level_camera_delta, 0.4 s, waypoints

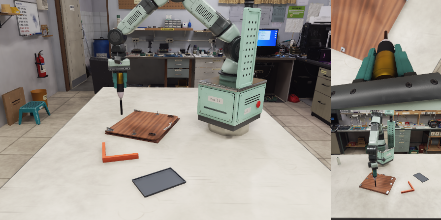R -214 284 1171, 0 100 -1, -95 0 -31, 34. Camera 487, 0 33 94, 100 -1 0

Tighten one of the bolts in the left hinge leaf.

R549504607500500500466
